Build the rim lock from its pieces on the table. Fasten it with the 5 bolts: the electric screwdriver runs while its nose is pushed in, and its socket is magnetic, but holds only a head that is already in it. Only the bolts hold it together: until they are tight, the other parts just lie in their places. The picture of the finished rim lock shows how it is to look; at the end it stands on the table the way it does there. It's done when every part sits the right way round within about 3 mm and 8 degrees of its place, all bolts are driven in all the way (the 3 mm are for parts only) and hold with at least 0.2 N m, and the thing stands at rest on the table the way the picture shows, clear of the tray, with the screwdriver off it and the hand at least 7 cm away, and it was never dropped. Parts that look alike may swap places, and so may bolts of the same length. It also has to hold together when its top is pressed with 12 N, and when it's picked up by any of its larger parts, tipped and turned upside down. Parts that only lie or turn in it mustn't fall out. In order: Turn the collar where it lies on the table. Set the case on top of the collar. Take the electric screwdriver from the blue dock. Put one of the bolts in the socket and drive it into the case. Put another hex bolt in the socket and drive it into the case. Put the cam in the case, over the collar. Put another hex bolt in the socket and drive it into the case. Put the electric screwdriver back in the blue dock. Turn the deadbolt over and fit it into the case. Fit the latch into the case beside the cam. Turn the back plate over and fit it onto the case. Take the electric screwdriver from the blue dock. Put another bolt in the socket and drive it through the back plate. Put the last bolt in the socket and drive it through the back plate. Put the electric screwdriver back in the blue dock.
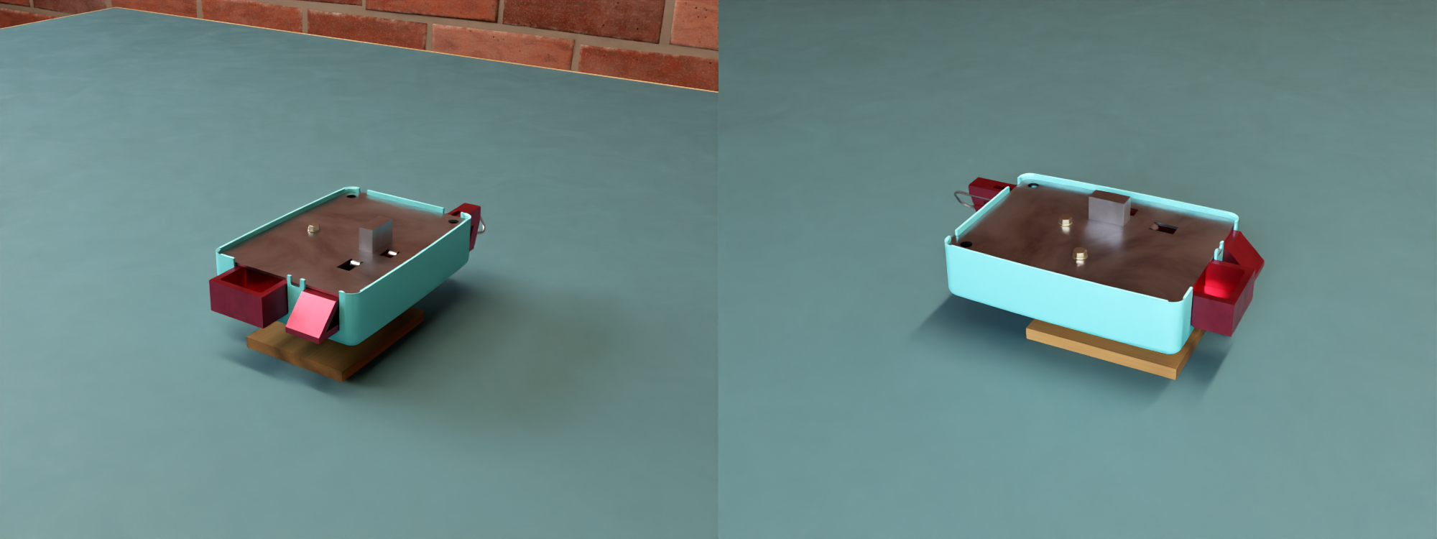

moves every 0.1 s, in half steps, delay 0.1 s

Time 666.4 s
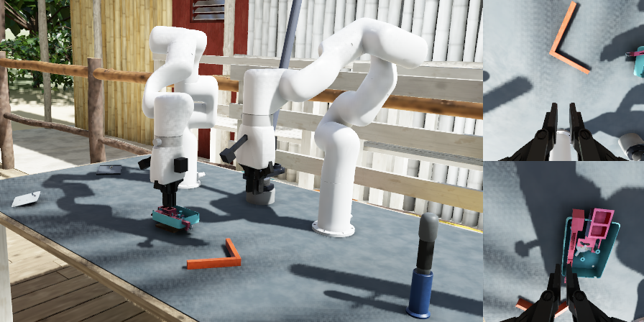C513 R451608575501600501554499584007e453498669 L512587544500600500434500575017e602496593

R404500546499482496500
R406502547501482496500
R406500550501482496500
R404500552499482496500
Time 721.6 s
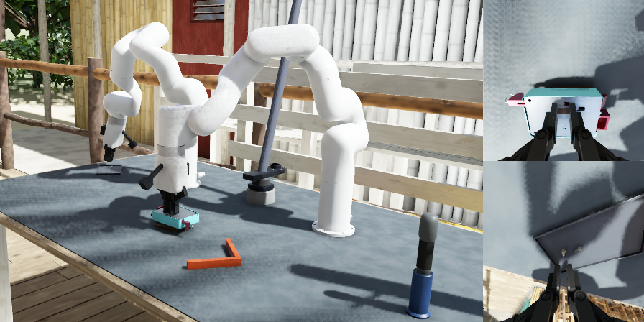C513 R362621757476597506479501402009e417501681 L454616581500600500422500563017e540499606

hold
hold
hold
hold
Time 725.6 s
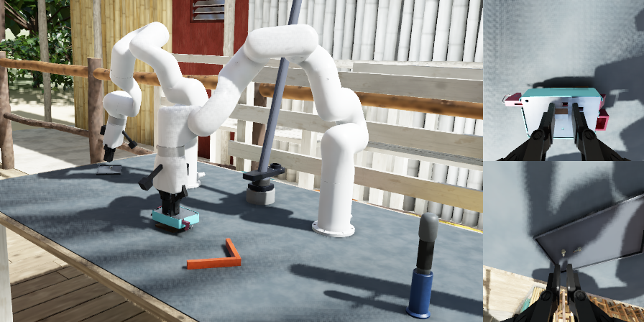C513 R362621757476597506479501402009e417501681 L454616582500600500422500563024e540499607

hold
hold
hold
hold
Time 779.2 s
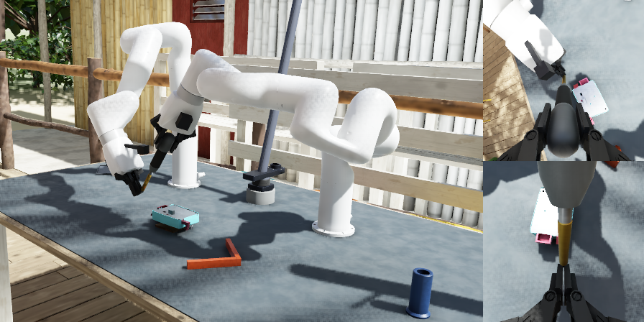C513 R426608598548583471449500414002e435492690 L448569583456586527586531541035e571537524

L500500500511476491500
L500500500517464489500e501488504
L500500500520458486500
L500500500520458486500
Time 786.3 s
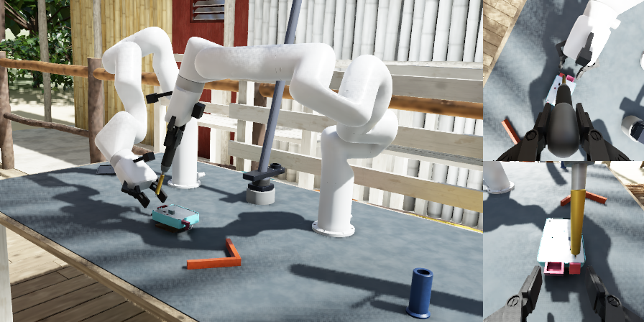C513 R440616598567553448439500421067e415499691 L454567584473595513519492598035e569519534

R510506499 L511504511501448476500
L511504508497450477500e479460544
L511504508496448479500
L513504510496450482500
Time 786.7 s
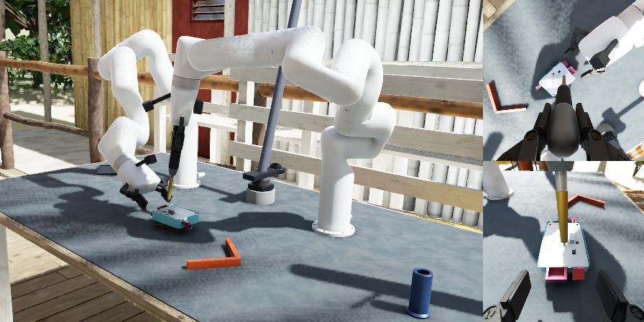C513 R442617597567549445437500422089e410502692 L457568586488599505478492597035e565509544

L511502511496454482500e479472541
L510504507496464484500
L506502506497474489500
L501500504497486494500
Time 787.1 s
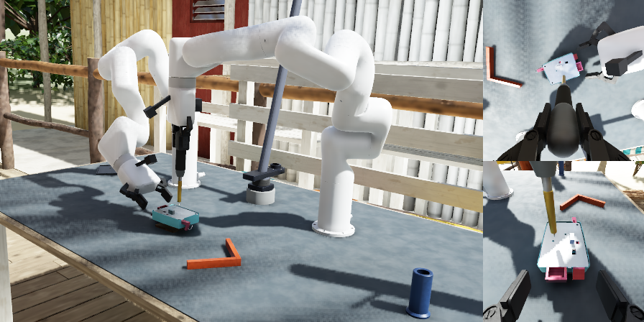C513 R442617597567550445437500422089e410502691 L460569588500600500448500585035e560503553

L501498499499494499500
hold
L500498500
L499498501500500500500
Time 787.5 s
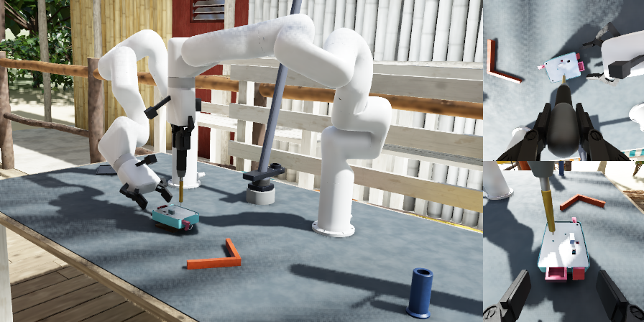C513 R442617597567550445437500422089e410502692 L460569588501600499444501583035e560502555

hold
L500498500
hold
hold
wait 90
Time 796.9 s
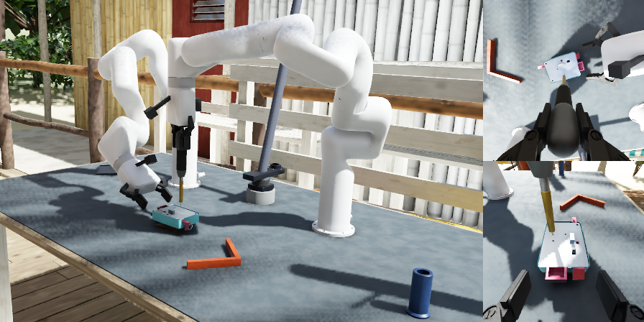C513 R442617597567550445437500422089e410502691 L460570588501600499444501583035e560502555

hold
hold
hold
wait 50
R506506494 L500502500
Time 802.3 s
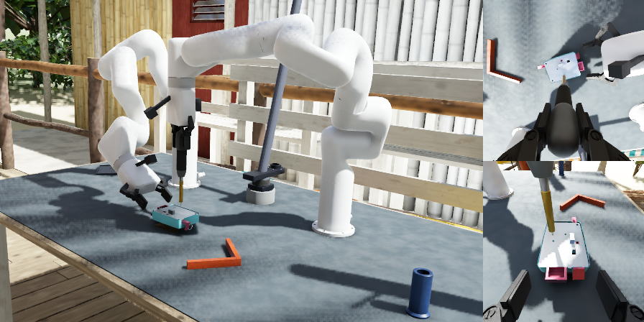C513 R442617597567550445437500422089e410502691 L460570588501600499444501583035e560502555

R515512487 L500508500501500501500
R524516481499500499500 L500514500
R527520476499502499500e473526473 L500512500
R525522477 L499508501
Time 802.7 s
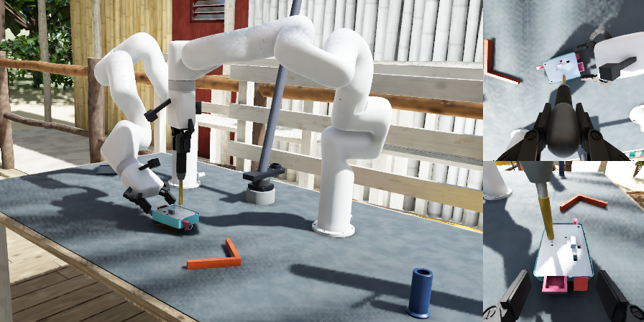C513 R446620594568549445437500422089e406506689 L460572589500600499444501583035e560502555

R525520480
R514512489
R507504496
hold
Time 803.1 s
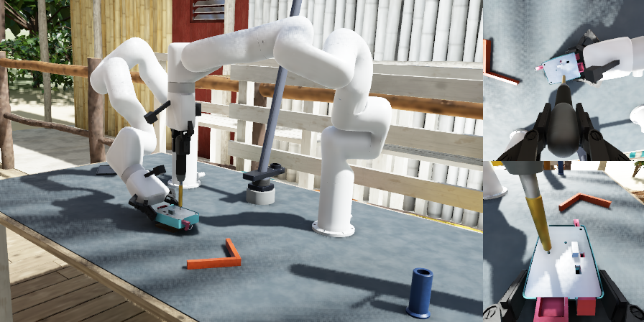C513 R450623591567549445437500423089e401511684 L460573589500600500444501583035e560502555

hold
R500500500500500500485
hold
hold
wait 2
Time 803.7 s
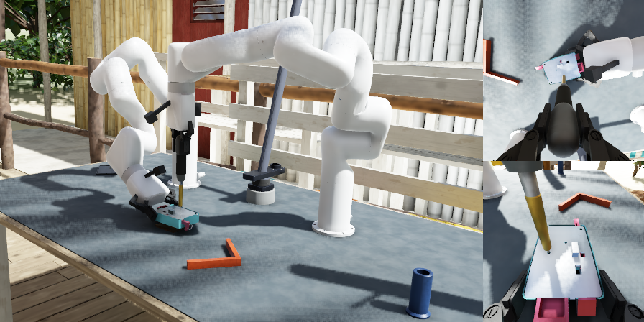C513 R450623591567549445437500423085e401511684 L460573589500600500444501583035e560502555

hold
hold
hold
hold
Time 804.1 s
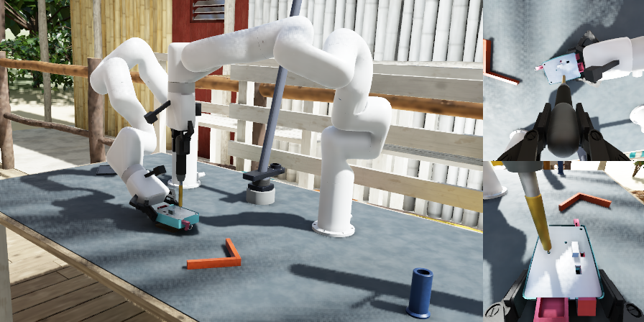C513 R450623591567549445437500423085e401511684 L460573589500600500444501583035e560502555

hold
hold
hold
hold
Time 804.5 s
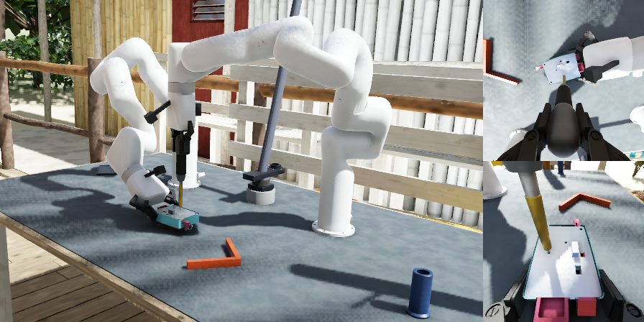C513 R450623591568549445437500423085e401511684 L460573589500600500444501583035e560502555

hold
hold
hold
hold
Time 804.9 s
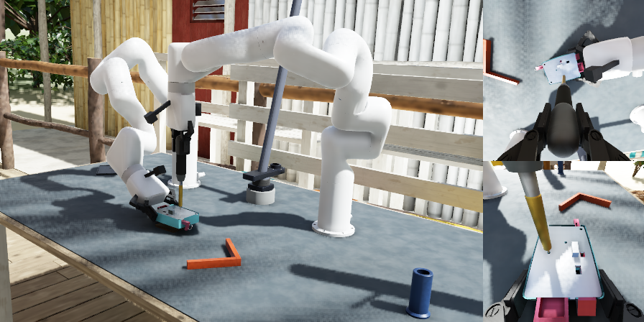C513 R450623591568549445437500423085e401511684 L460573589500600500444501583035e560502555

hold
hold
hold
hold
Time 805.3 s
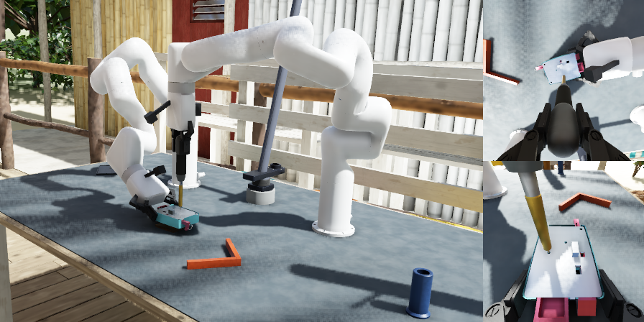C513 R450623591568549445437500423085e401511684 L460573589500600500444501583035e560502555

hold
hold
hold
hold
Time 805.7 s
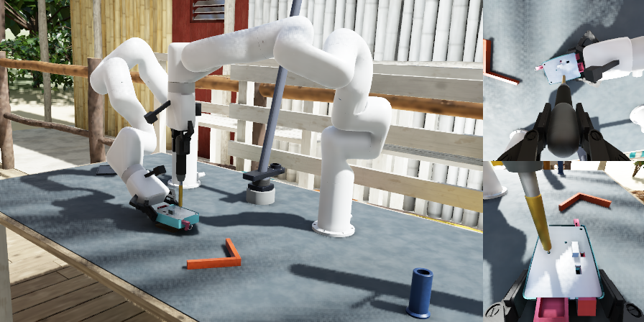C513 R450623591568549445437500423085e401511684 L460573589500600500444501583035e560502555

hold
hold
hold
hold
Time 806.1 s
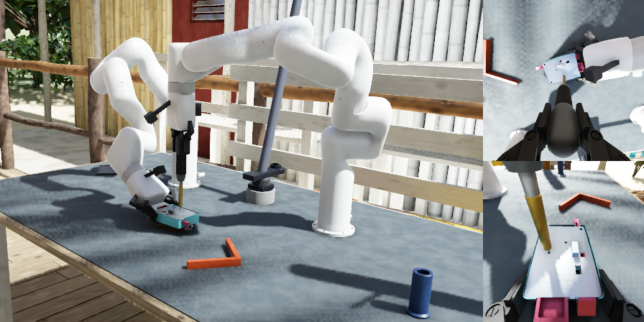C513 R450623591568549445437500423085e401511684 L460573589500600500444501583035e560502555

hold
hold
hold
hold
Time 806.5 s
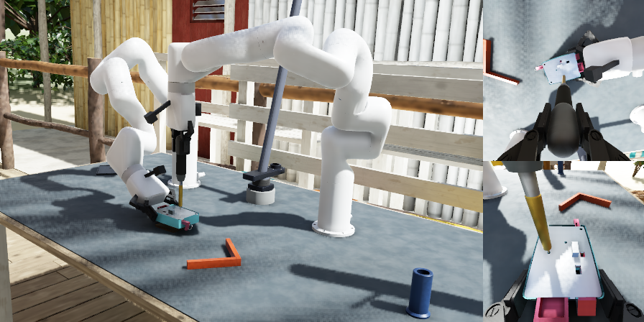C513 R450623591568549445437500423085e401511684 L460573589500600500444501583035e560502555

hold
hold
hold
hold
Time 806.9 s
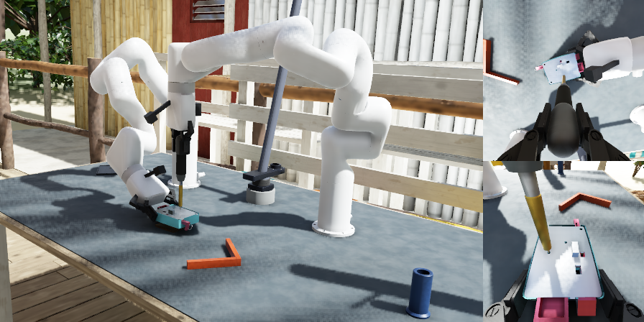C513 R450623591568549445437500423085e401511684 L460573589500600500444501583035e560502555

hold
hold
hold
hold
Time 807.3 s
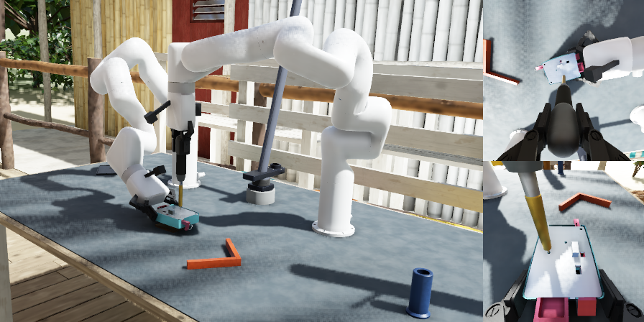C513 R450623591568549445437500423085e401511684 L460573589500600500444501583035e560502555

hold
hold
hold
hold
